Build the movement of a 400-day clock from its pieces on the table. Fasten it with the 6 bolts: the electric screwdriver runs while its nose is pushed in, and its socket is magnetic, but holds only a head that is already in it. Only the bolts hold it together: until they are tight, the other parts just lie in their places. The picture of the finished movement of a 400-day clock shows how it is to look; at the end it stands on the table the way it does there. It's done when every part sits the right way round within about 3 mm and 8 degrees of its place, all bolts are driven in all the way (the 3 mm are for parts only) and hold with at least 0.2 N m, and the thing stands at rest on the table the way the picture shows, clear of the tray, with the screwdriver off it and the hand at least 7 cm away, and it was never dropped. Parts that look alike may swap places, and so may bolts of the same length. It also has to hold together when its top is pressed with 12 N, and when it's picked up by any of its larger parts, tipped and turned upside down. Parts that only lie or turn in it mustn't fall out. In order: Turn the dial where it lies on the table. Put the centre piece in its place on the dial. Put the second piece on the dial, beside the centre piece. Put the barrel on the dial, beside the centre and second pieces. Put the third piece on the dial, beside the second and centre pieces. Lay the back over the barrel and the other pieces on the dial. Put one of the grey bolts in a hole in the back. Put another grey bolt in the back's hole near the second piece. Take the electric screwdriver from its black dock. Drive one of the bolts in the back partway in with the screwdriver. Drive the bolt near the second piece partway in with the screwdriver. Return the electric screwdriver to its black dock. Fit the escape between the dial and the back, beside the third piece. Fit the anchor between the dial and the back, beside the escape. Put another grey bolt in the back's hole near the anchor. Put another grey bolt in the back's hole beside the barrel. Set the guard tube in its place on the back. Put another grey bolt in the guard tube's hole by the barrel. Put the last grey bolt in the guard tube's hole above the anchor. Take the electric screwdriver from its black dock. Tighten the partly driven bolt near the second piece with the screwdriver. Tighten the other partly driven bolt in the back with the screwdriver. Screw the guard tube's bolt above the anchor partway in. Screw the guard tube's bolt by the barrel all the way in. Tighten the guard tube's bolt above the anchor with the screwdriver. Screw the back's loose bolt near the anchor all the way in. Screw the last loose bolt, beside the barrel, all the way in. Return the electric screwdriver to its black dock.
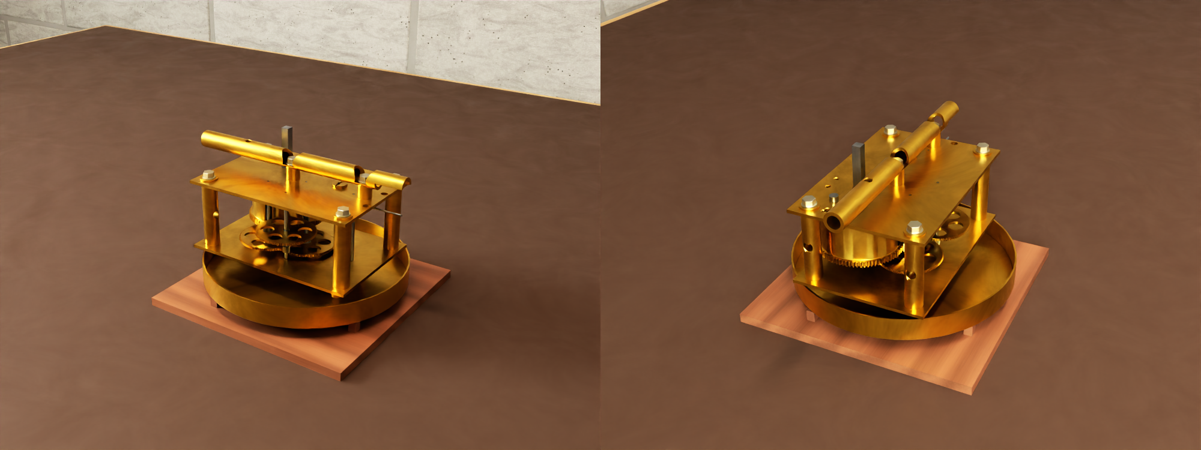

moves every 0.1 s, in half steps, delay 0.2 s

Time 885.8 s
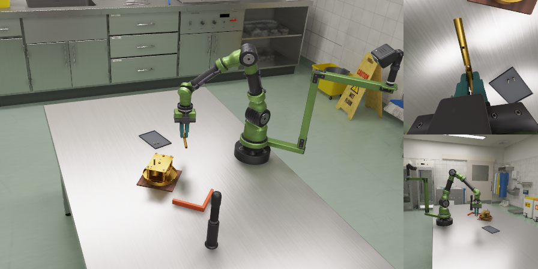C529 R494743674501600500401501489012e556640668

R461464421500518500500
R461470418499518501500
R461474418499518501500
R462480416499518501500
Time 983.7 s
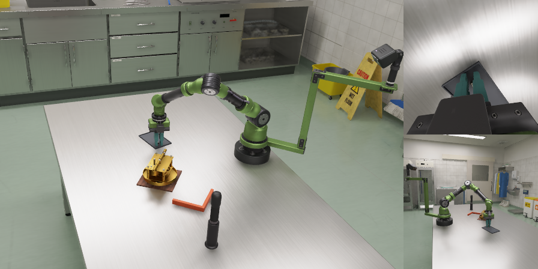C529 R466766691501600500403500475013e520668654

R500512500
hold
R500510500
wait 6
Re497512486
hold
R500510500501500501497
hold
hold
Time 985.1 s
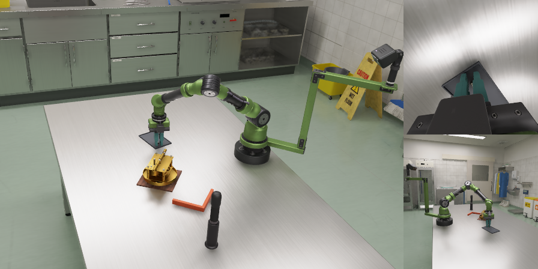C529 R466766691501600499403501475013e520669652

R499510499501500501497
hold
R496510499500500503497
hold
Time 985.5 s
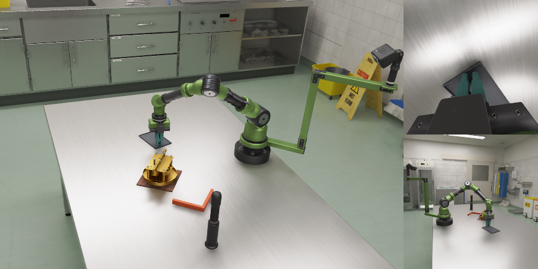C529 R466766691501600500403501475009e520669652

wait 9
R496506499
R496500499
R496490499
R496478499
R497472500
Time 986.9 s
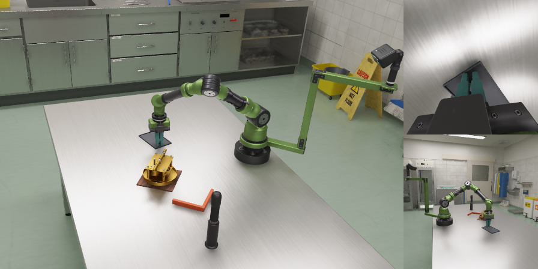C529 R466766691501600500403501475008e520669652

R499476501
R500484500
hold
hold
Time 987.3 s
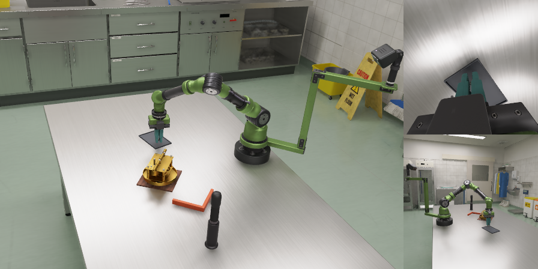C529 R466761691500600500403500475008e522667652

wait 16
R501498499
R503488489496502499500
R507476476489506497500
R516458456476512496500
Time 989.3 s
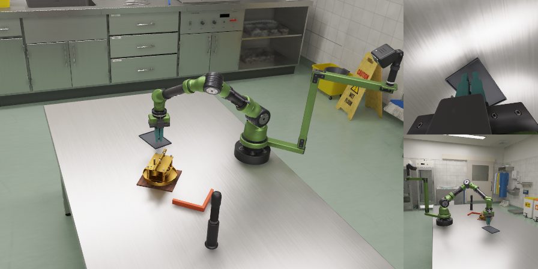C529 R466760690500600499403500475008e523666652

R523444438466516494500
R524438422458518494500
R521438411452518491500
R519442405448518493500
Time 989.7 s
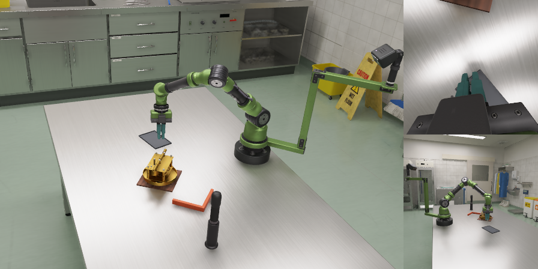C529 R469750679502598480401499485008e527660656

R516446405445518493500
R514450410443518491500
R512454412442518493500
R507460419442518496500
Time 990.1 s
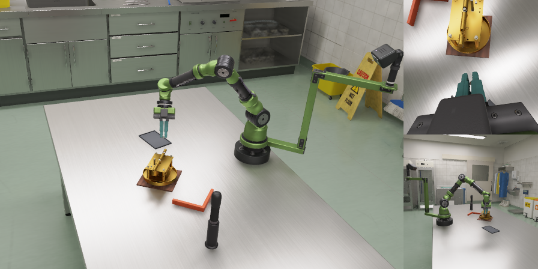C529 R473738659502583444400501498008e533652663

R502466425443516497500
R500476432443516500500
R500488443445516501500e472518511
R499510459452514503500e456534501
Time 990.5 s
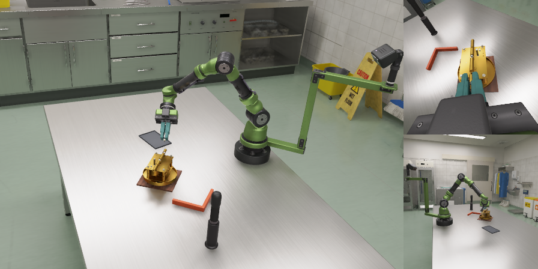C529 R475730642495552415401506509008e534650669

R497532472460510503500e445546496
R500540486477506503500e453544490
R501538496
R500522500
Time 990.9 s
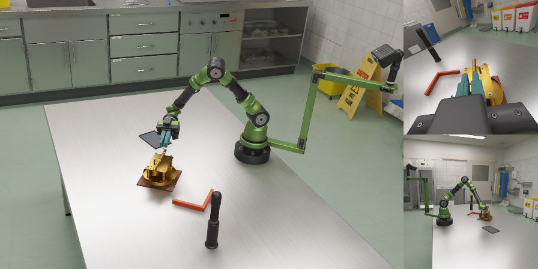C529 R475733634487522403402509516008e525657670

hold
hold
hold
hold
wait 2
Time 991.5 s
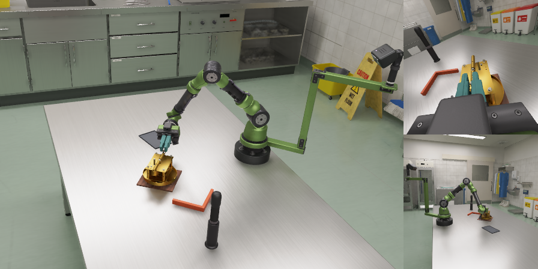C529 R475737634486521403402508516008e521661669

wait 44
R500502500499500499500
hold
hold
hold
hold
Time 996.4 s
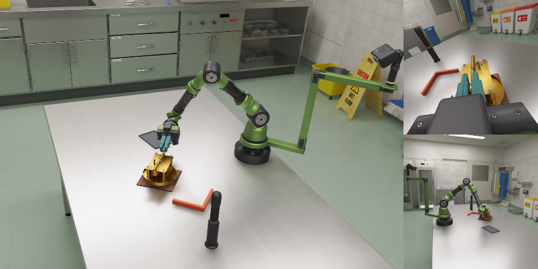C529 R475737634486520403402509516008e521661669

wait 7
R500502500
hold
hold
R500502500
hold
hold
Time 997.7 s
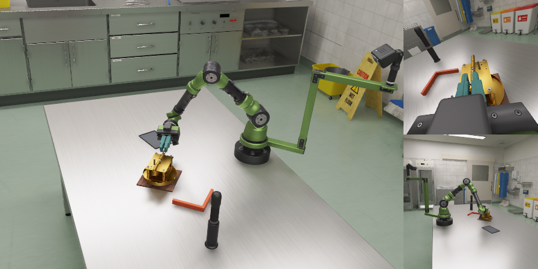C529 R475738634486520403402509516008e521661669

hold
hold
hold
Re501494521
hold
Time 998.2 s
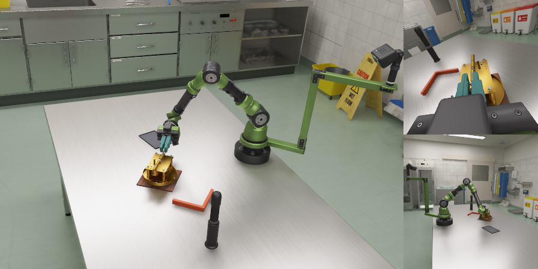C529 R475738634486520403402509516008e521662669

hold
R500502500
hold
R500502500
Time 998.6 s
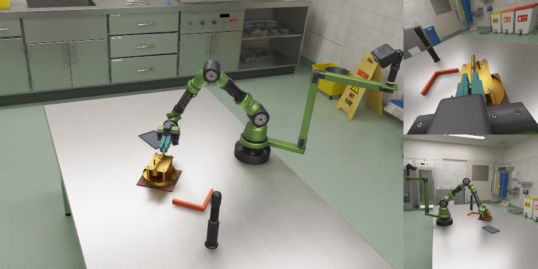C529 R475738634486520403402509516008e521661672

R500502500
hold
hold
hold
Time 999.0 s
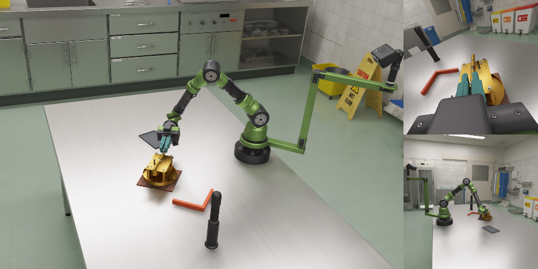C529 R475738634486520403402509516008e521661672

hold
Re500498514
hold
hold
R501500499500500500508
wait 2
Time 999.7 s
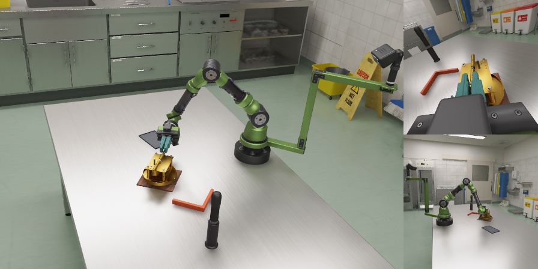C529 R475738634486520403402509516008e521661673

hold
hold
hold
hold
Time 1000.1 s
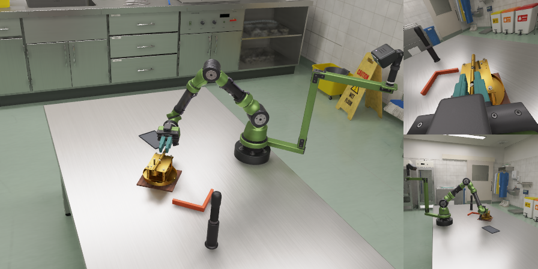C529 R475738634486520403402509516016e521661673

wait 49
R499498501
R500488503
R500476506e514486494
R497470503501500501500
R489468497504504504500
R465470479510514513500
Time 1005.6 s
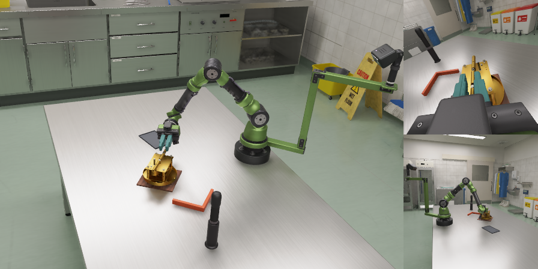C529 R475736634486520403402509516016e522659673

R442472462517522523500
R425476450520526528500
R417478447521528527500
R420480442520528526500
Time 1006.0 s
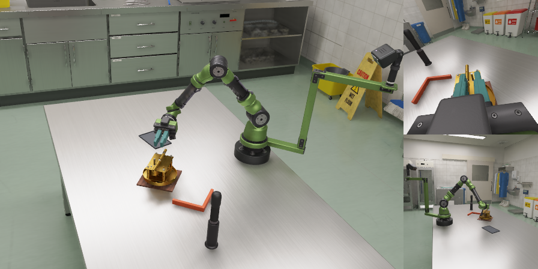C529 R468729630475526407403498525016e529654668

R425478436520528526500
R432478429520530523500
R442476422518530518500e536502436
R455472421520530514500
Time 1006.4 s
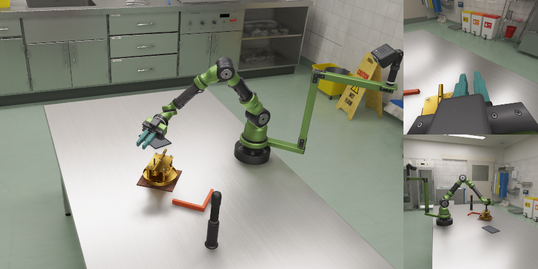C529 R450725617452531418413475542016e534653658

R469466421520530511532
R486462421518530507500
R504462419517528500500
R520468418517522494500
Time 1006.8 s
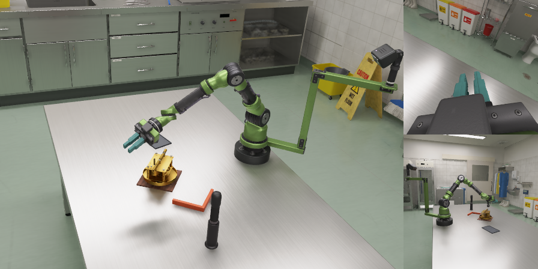C529 R440718600432535436427459555016e543653646

R533478419517518489500
R543484424514516486500
R553486431514514483500
R567488434514508480500
